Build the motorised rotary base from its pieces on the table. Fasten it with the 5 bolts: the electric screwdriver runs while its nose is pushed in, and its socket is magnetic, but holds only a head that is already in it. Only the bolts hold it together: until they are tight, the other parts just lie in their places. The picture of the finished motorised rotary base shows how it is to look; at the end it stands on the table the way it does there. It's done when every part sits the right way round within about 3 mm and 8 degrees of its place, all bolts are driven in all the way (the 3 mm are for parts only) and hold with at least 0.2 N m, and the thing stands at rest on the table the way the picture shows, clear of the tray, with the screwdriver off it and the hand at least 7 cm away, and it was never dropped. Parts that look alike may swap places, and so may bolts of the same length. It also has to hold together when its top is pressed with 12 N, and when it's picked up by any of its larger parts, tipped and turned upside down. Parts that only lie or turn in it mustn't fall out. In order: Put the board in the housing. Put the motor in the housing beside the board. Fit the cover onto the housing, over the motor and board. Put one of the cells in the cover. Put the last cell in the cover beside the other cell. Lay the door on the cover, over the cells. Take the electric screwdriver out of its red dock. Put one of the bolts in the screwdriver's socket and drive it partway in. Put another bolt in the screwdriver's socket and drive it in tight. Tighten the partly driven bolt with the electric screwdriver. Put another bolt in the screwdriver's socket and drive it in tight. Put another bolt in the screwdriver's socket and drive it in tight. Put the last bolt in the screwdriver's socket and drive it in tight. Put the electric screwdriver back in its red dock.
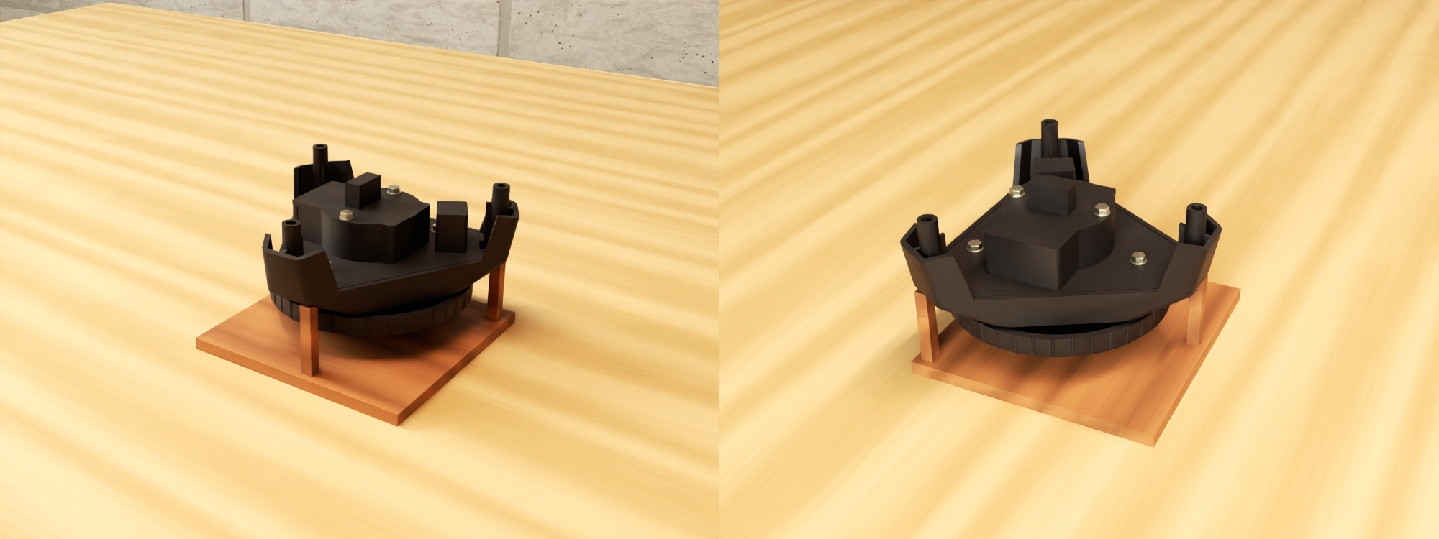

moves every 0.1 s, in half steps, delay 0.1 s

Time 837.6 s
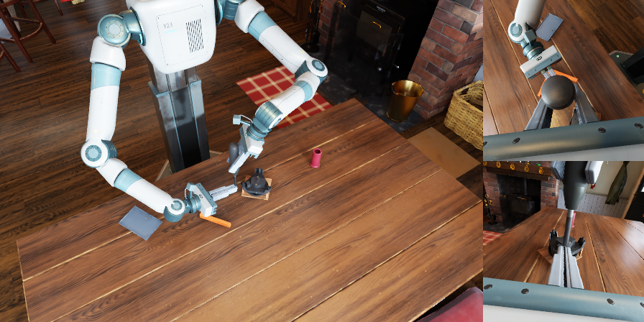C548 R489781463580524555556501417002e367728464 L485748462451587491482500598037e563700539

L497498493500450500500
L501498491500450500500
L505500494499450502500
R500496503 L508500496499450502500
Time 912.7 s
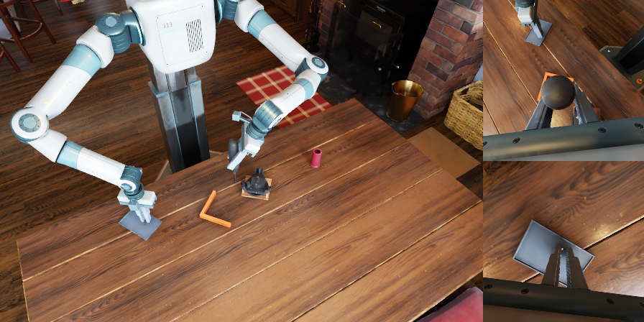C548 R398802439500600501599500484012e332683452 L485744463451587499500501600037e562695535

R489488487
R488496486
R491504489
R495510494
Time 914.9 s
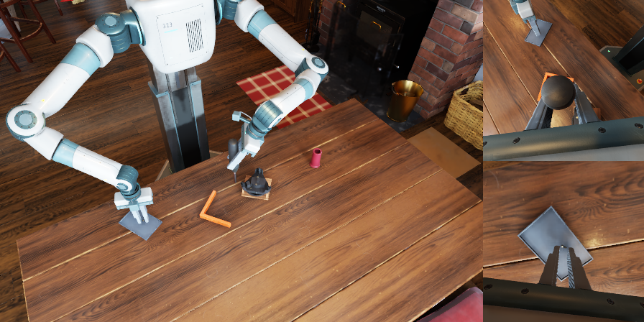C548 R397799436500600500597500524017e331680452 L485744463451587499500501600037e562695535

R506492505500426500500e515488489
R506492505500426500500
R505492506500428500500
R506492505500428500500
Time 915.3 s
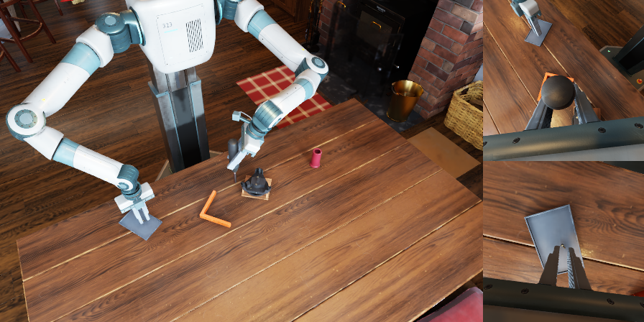C548 R398799436500600500582500557017e332678451 L485744463451587499500501600037e562695535

R505492506499428502500
R505492506499428502500e518488488
R505492506499430502500
R505494503500438500500
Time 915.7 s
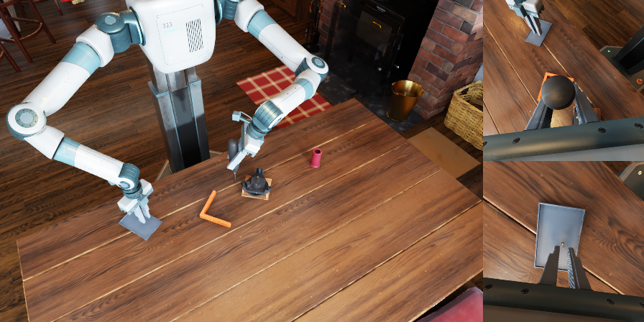C548 R399798437500600500553500585017e333677449 L485744463451587499500501600037e562695536

R505496503500450500500
R503496502500466500500
hold
hold
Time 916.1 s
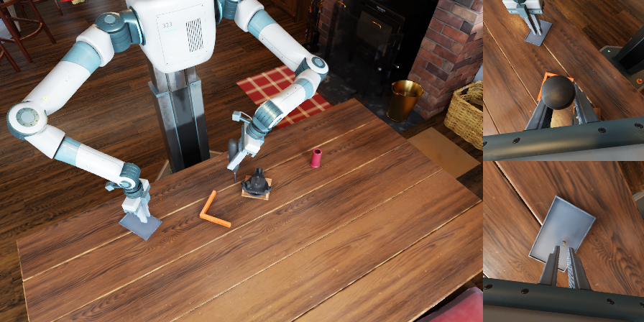C548 R399797437500600500520500598017e335675449 L485744463451587499500501600037e562695536

hold
hold
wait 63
R500496503500500500497
R500498503
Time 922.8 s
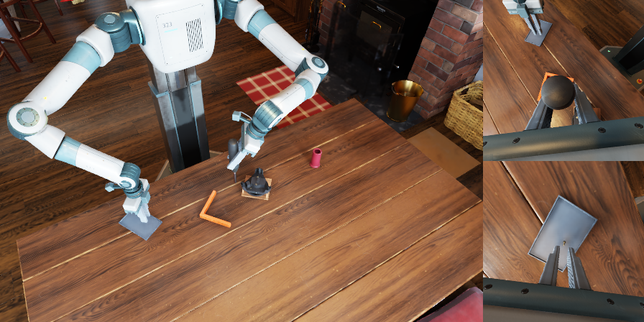C548 R399797437500600500517500599017e335675448 L485744463451587499500501600037e562695536

R500498503500498500497
R500502503
R499504504
R499508504500496500500
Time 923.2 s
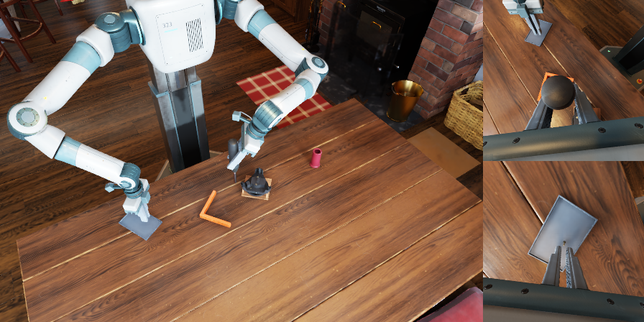C548 R400797437500600500516500599011e335675448 L485744463451587499500501600037e562695536

R498510503
R499510502500496500500
R499510502500496500503
R500510503
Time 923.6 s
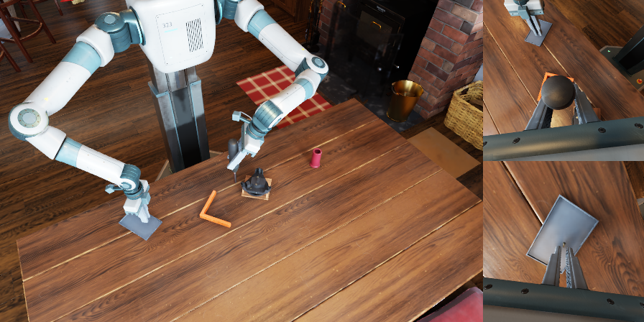C548 R399799437500600501514499599011e335676448 L485744463451587499500501600037e562695536

R500510503499498502497
R500510503
R500510503
R500510503
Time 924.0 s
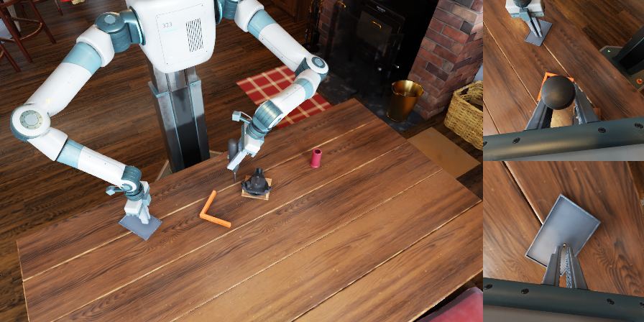C548 R399801437500600500513500599011e336677448 L485744463451587499500501600037e562695536

R500510503
R500508503
R500506503498500499503
R500498503500500500500
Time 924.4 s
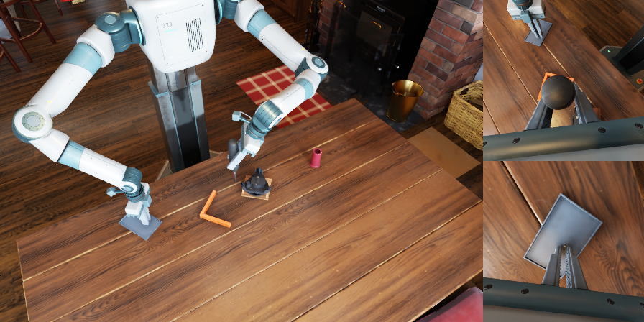C548 R399803437499600500513500599011e337678448 L485744463451587499500501600037e562695536

R500498503500500500497
hold
hold
hold
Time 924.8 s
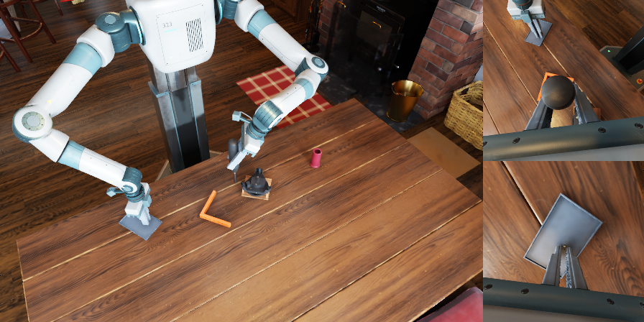C548 R399803437500600500513500599010e337678448 L485744463451587500500501600037e562695536

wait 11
R500498503500500500490
hold
hold
hold
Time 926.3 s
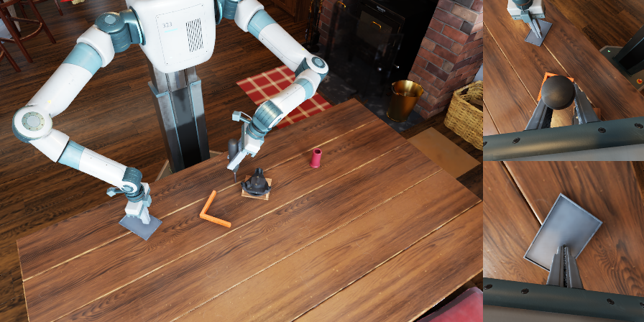C548 R399803437500600500513500599002e337678448 L485744463451587499500501600037e562695536

hold
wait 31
R500494503
R500488503
R505478503501504498500
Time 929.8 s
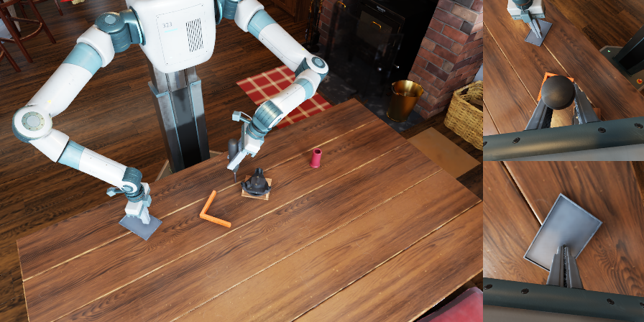C548 R399803437499600500513500599002e337678448 L485744463451587499500501600037e562695536

R511466505502508497500
R526460509507522490500
R541458512513536485500
R559460518521552478500
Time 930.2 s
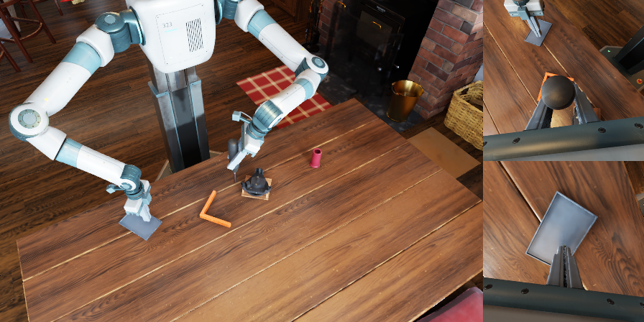C548 R402798438503600502520497598002e335677448 L485744463450587499500501600037e562695536

R575464522527564475500
R589464524533572475500
R593464525537576475500e510510497
R591466524541574478500
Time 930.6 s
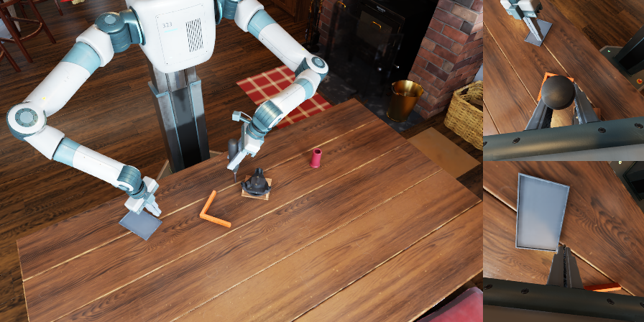C548 R413793441518597514551479583002e334677449 L485744463451587499500501600037e562695536

R590468523544570480500
R589474524547568482500
R590478523553568484500
R590482523557568486500
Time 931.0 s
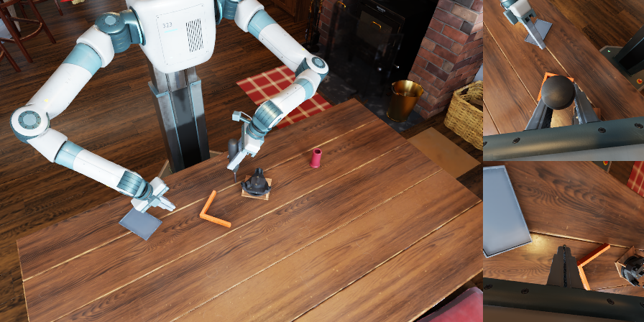C548 R428788444537589526575455549002e336679449 L485744463451587499500501600037e562695536

R592484522560566489500
R592484522563562491500e537552500
R591486524566560493500
R591486524570556496500
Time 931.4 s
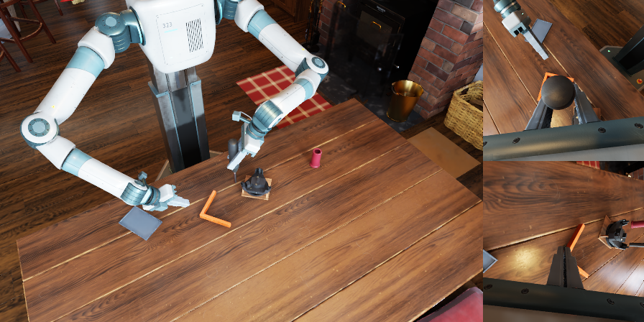C548 R441786447551578536581443508002e340686449 L485744463451587499500501600037e562695536

R590486523571554497500
R588484521573550498500
R584484521572544500500e546582521
R584482521575540502500e549594531
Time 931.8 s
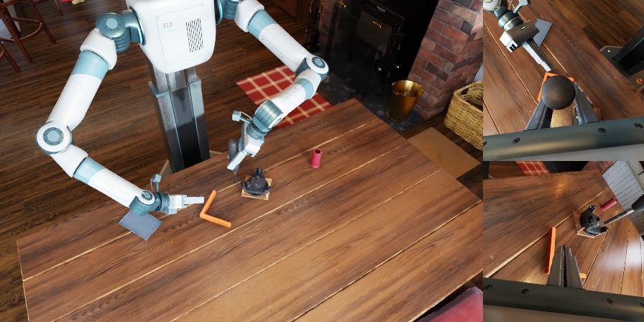C548 R455784451565560546576448461002e347696450 L485744463451587499500501600037e562695536

R584484521578538504500e554606541
R584484523578534504500e561608546
R583486525575528505500e567606551
R578488529564522504500e564592548
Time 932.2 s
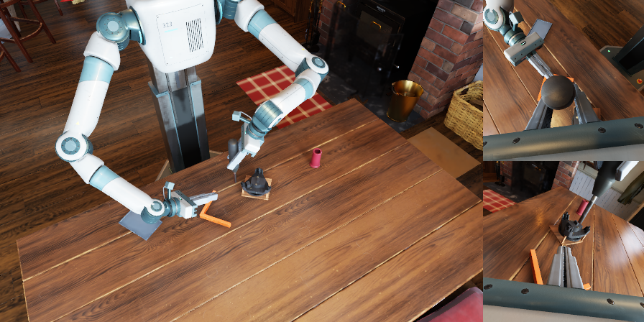C548 R471782454576537553563478425002e355712455 L485744463451587499500501600037e562695536

R571490531548514502500e558574542
R566492535529508501500e550556533
R561494539
R550496533504502501500
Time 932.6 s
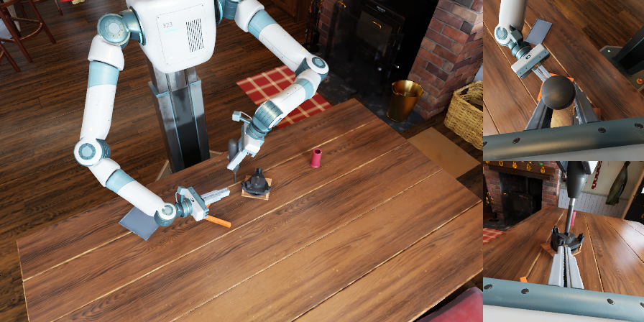C548 R482781459580524555557500418002e364724462 L485744463451587499500501600037e562695536

R537498527
R523498516
R512498511
hold
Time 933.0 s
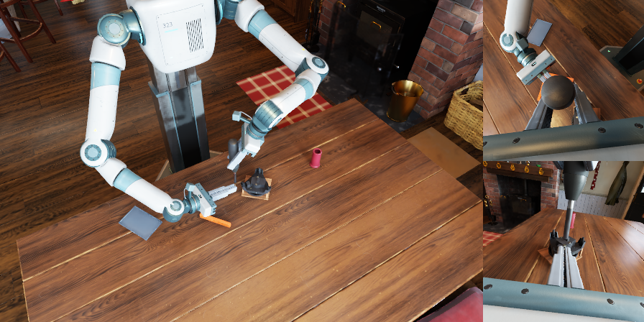C548 R488781462580523555556501417002e367727464 L485744463450587499500501600037e562695535

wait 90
L500496503
L500498503
L500500503
L500504503
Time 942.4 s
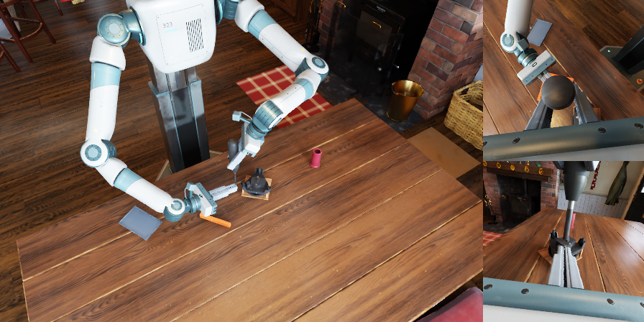C548 R489781463580524555556501417002e368727464 L485744463450587499500501600037e562695536

L500506503
L500508503
R499496502 L500508503
L500506503
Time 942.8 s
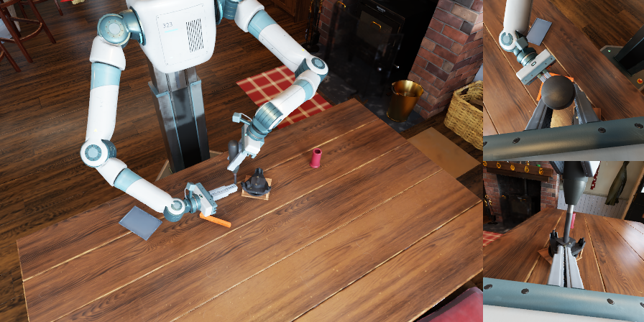C548 R489781463580524555556501417002e368727464 L485746463450587499500501600037e562696536

L500504503
L500502500
L502500501
L500500503
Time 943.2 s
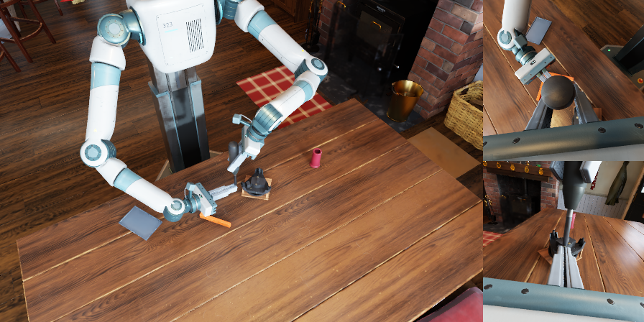C548 R489780463580524555556501417002e367727464 L485747463450587499500501600037e562697536

hold
L498498506
hold
L498500503
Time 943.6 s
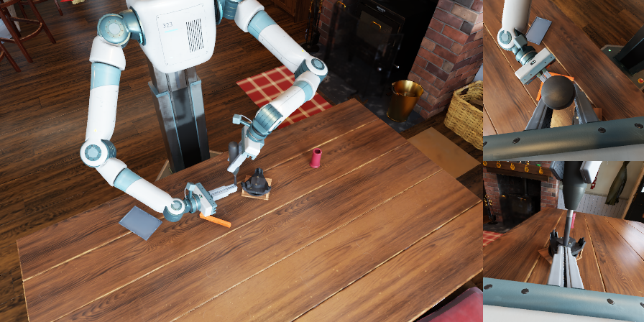C548 R489781463580524555556501417002e367727464 L485748463450587499500501600037e562697536

L498500499500498500500
L501500498500492500500
L504500498500482500500
L504498501500472500500
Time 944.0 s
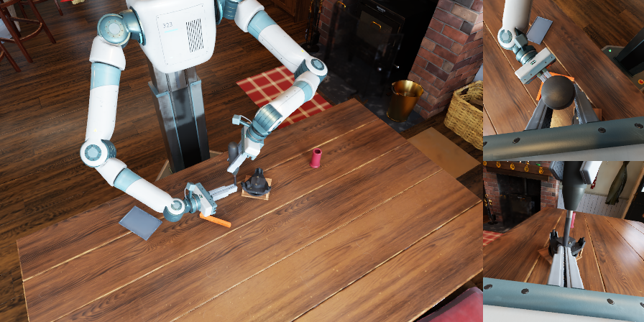C548 R489781463580524555556501417002e367727464 L485748462450587499498500600037e562697536

L503498502498462499500
L502498501498456499500
L498500499500452500500
L499500494501450498500
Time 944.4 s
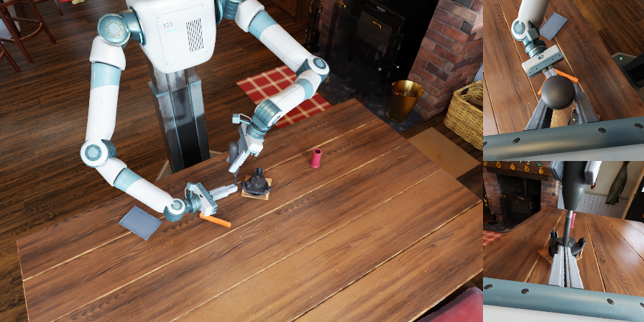C548 R489781463580524555557501418001e368727464 L485748462451587489480501598037e564699540

L501500491501450498500
L504500491500450500500
L506498495500450500500
L507498497500448500500
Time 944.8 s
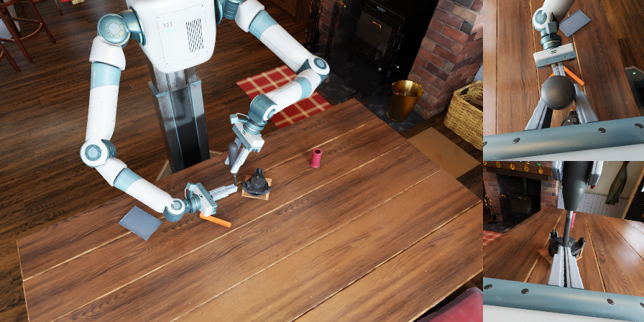C548 R489781463580524555556501417002e368727464 L485748461457587477454501589037e565701543

L507498497498448499500
L504500498498448499500
L505498496500450500500
L505498496500450500500
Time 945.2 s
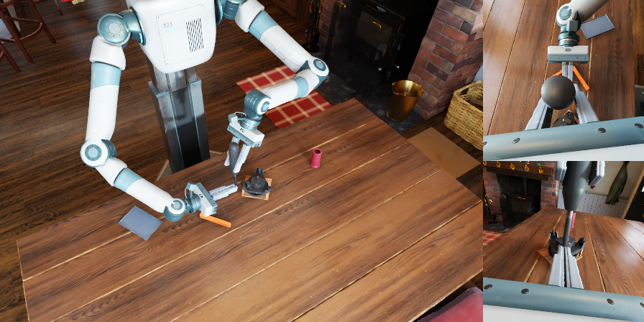C548 R489781463580524555557501417001e368727464 L486748460466587464427501569037e565704546

L505498496500450500500
L507498497500448500500
L506500499498454499500
L504500501498466499500
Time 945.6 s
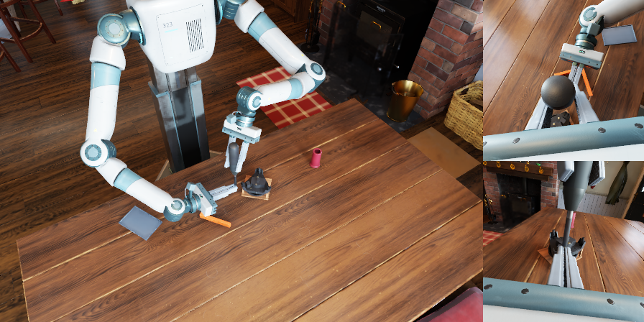C548 R489781463580524555556501417002e368727464 L487748459478587456411500545037e563707545

L502500501498486499500
L499500504500512500500
L497500505500534500500
L494498505500546500500
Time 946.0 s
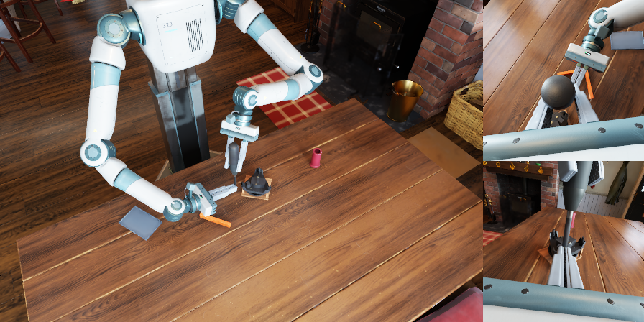C548 R489781463580524555556501417002e367727464 L487748459481587454408500538037e561709545

L494498505498552499500
L494498505500552497500
L495498506498552499500e515468496
L496498509498552499500
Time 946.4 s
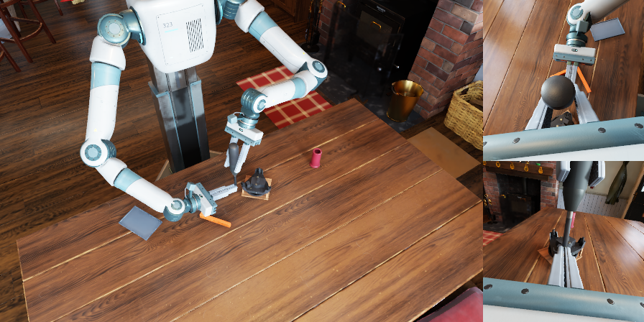C548 R489781463580524555556501417001e367727464 L486748459468587462424500565037e564705546

L496498509498546499500
L497498508498532499500
L497498505498518499500
L498498503
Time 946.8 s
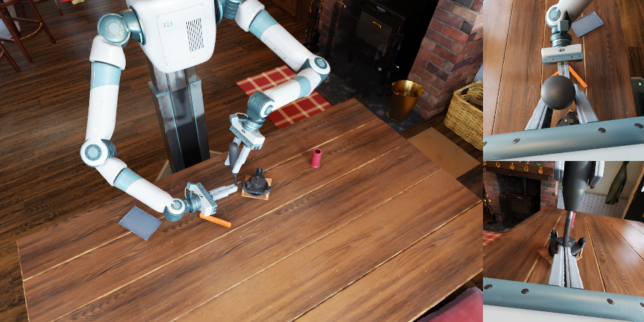C548 R489781463580524555556501417001e368727464 L486748460460587470441500581037e566701545

hold
hold
hold
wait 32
R500498503500500500514
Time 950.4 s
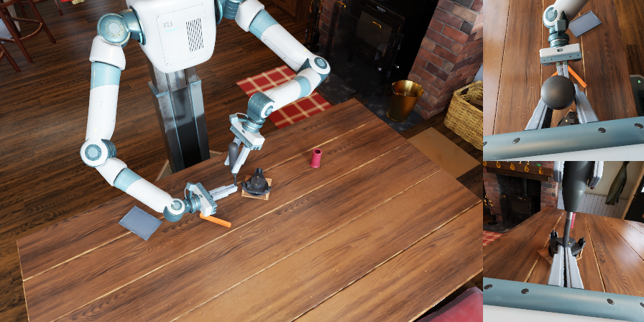C548 R489780463580524555556501417002e368727464 L485748460460587471443501582037e566701545

R500498503500500500508
hold
L500494503500500500500
hold
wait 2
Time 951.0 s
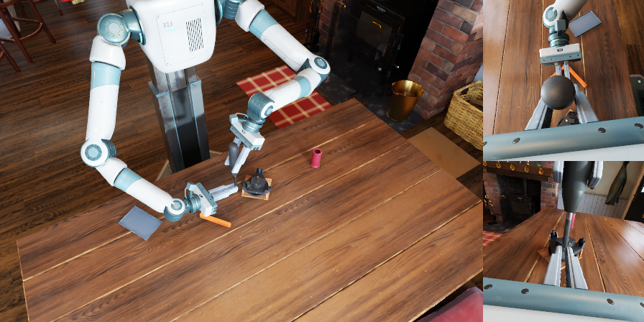C548 R489780463580524555556501417010e368727464 L485749460460587471443501582037e566701545

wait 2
L499492502
L506490505
L520488507
L547490514
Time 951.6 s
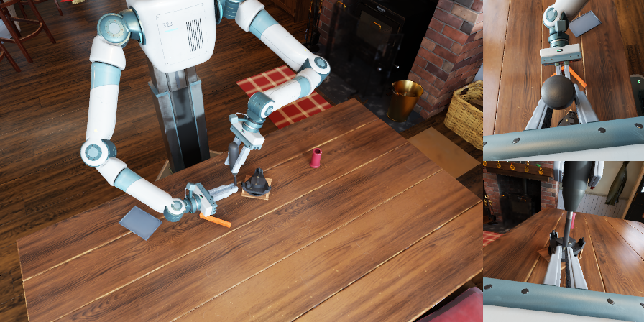C548 R489781463580524555556501417010e368727464 L486748460460587471443501582037e566701545

L575496519
L599504524
L611512528
L600520525
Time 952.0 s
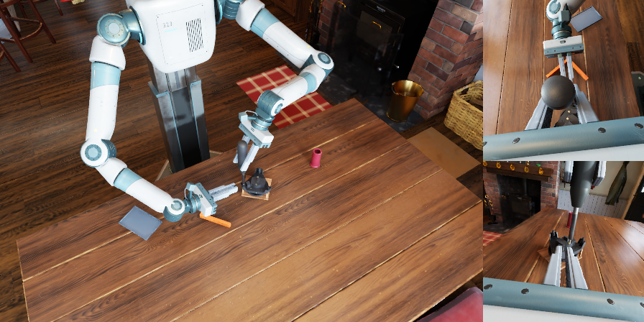C548 R489781463580524555556501417010e368727464 L495748462460587471443501582037e571699551

L578528519
L548536512
L524542507
L506542505
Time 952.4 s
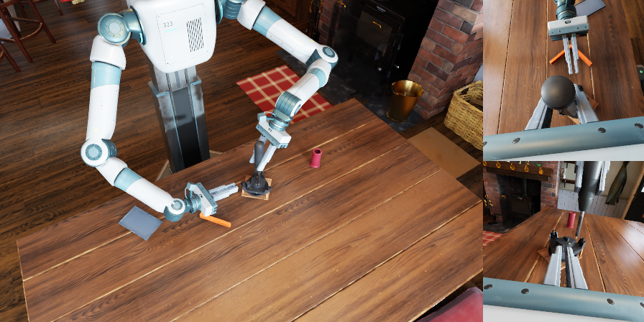C548 R489780463580524555556501417010e368727464 L510753465460587471443501582037e576699560

L502534501
L499524502
L499516502
L499508502
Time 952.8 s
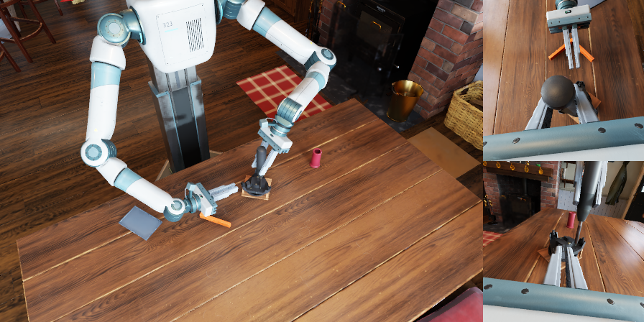C548 R489781463580524555556501417010e368727464 L511759466460587471443500582037e575702562

hold
hold
hold
hold
hold
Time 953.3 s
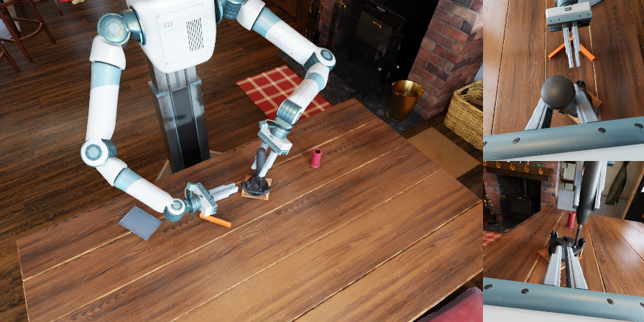C548 R489781463580524555556501417010e368727464 L511761466460587471443501582037e575703562

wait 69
L499498502
L499500502
L499502502
hold
L500500503
hold
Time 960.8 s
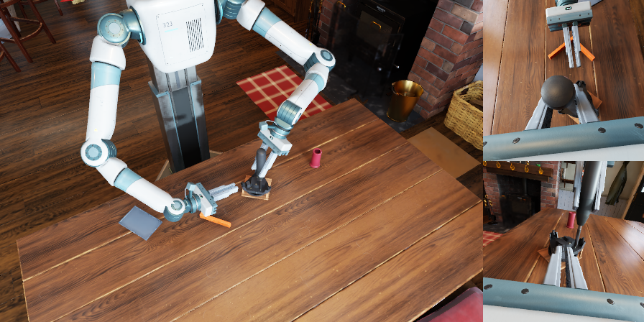C548 R489781463580524555556501417010e368727464 L511762465460587471443501582037e575703562

hold
hold
L498498503
hold
L498500503
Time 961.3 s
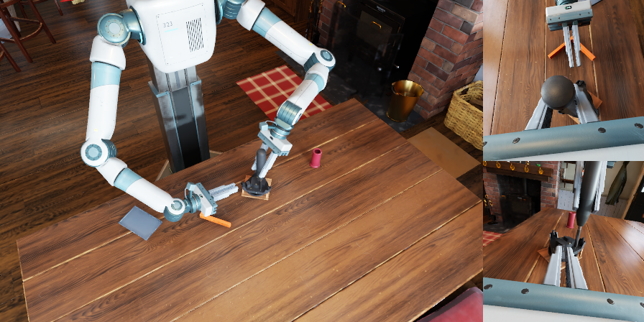C548 R489781463580524555556501417010e368727464 L511762465460587471443501582037e574704562

L500500503
L500500503
L500500503
L500500503
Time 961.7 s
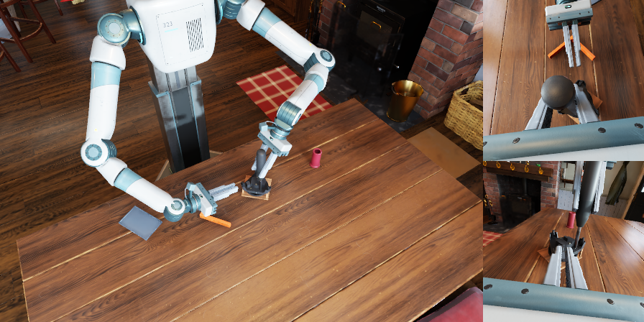C548 R489781463580524555556501417010e368727464 L511763465460587471443501582037e574704562

L500502503
hold
hold
L499496502
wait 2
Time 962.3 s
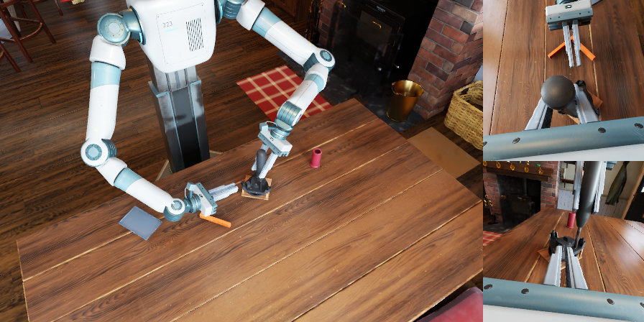C548 R489781463580524555556501417010e368727464 L511763465459587471443501582037e574704562

hold
hold
hold
hold
hold
L500496503
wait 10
R502496504499500502491
R508494506498500503500
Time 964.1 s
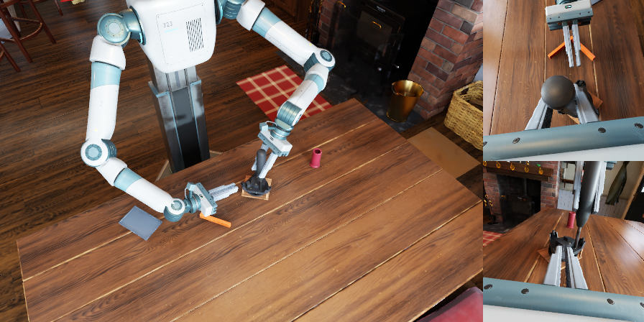C548 R489780463580524555556501417010e368727464 L511763466459587471443501582037e574704562

R517488510495500506500 L499498502
R527482514492500511500 L498500503
R538476520488500516500 L499502502
R545474523486500519500 L500504503
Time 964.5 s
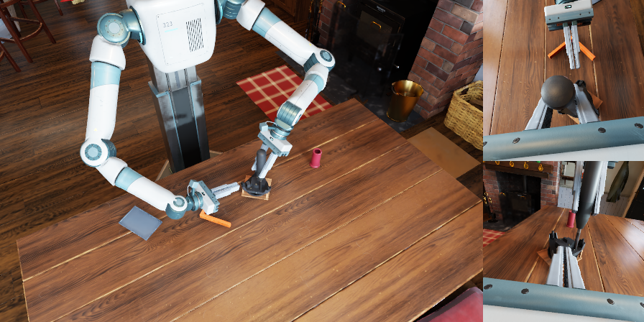C548 R491779464579527554556501417000e368726462 L511763465460587471443501582037e574704562

R553478526486500519500 L500506503
R555486530488500516500 L500506503
R555498532492500511500 L499506502
R555510537 L499506502
